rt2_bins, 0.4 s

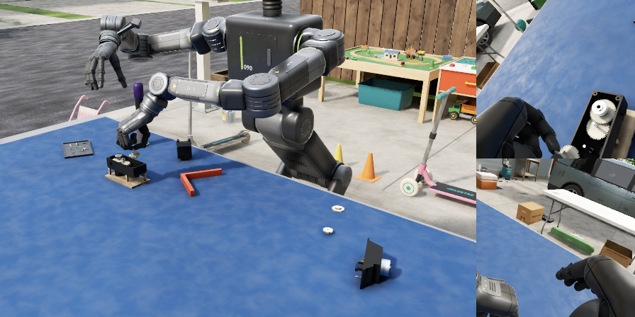R 482 -243 1051, 9 41 -91, 94 26 21, 96, tips 15 -12 123, 21 106 124, 4 106 125, -13 107 122, -28 104 102. L 500 -141 867, -1 0 -100, -81 58 1, 0, tips 18 -36 106, 19 -53 108, 6 -44 66, -10 -42 59, -21 -40 53. Base. Camera 1367 1030 1423, -70 -61 -38, -66 75 0

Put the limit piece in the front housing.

0 128 128 128 128 128 128 0 128 128 128 128 128 128 128 128 128 128 128 128 128 128 128 128 128 123 128 128 128 255 128 128 128 128 128 128 128 128 128 128 128 128 128 128 128 128 128 128
